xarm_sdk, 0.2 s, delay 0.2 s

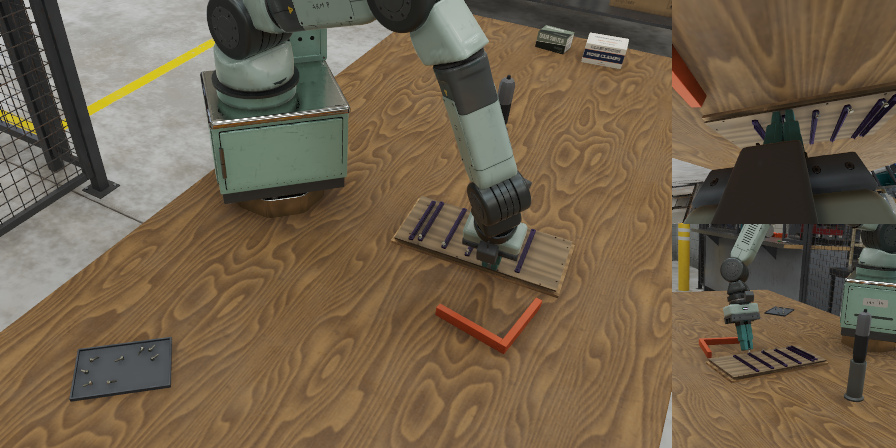R 345 330 37, -30 26 -92, -65 -76 0, 6. Camera 1068 -148 809, -74 19 -65, 24 97 1
arm.set_servo_cartesian([345.1, 330.5, 37.2, 179.9, 23.3, -40.9])
arm.set_gripper_position(56)

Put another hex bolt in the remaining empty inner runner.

arm.set_servo_cartesian([345.1, 330.3, 33.6, 179.9, 23.3, -40.9])
arm.set_gripper_position(2)
